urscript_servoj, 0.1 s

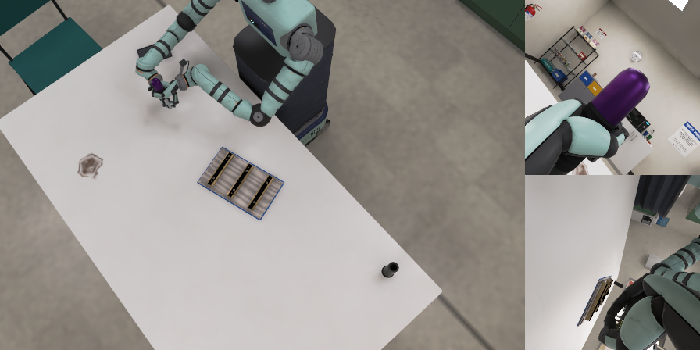R joints 42 26 -17 72 126 -88 -123, 564 -79 84, 59 68 -43, -76 65 1, 0, tips 14 34 90, 16 44 92, 6 37 58. L joints 63 19 -52 98 127 77 -35, 610 -69 318, 66 -74 11, -74 -67 0, 0, tips 30 -52 87, 16 -29 66, 4 -26 63. Torso joints 221. Base. Camera 829 980 1909, -19 -29 -94, -76 64 -5
servoj([0.7279, 0.4508, -0.2924, 1.2630, 2.1957, -1.5440, -2.1551]) # right
rq_move(255) # right
set_thumb([0.014, 0.034, 0.090]) # right
set_index([0.016, 0.044, 0.092]) # right
set_middle([0.006, 0.037, 0.058]) # right
servoj([1.0911, 0.3244, -0.9116, 1.7043, 2.2168, 1.3420, -0.6059]) # left
rq_move(255) # left
set_thumb([0.030, -0.052, 0.087]) # left
set_index([0.016, -0.029, 0.066]) # left
set_middle([0.004, -0.026, 0.063]) # left
set_torso([0.221])
set_base([0.000, 0.000, 0.0000])

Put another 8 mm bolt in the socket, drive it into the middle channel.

servoj([0.7613, 0.3640, -0.2757, 1.1924, 2.1832, -1.5259, -2.2694]) # right
set_thumb([0.014, 0.035, 0.090]) # right
set_index([0.016, 0.043, 0.091]) # right
servoj([1.1094, 0.3138, -0.8960, 1.6897, 2.2073, 1.4045, -0.6517]) # left
set_thumb([0.028, -0.063, 0.080]) # left
set_index([0.016, -0.037, 0.042]) # left
set_middle([0.004, -0.039, 0.046]) # left
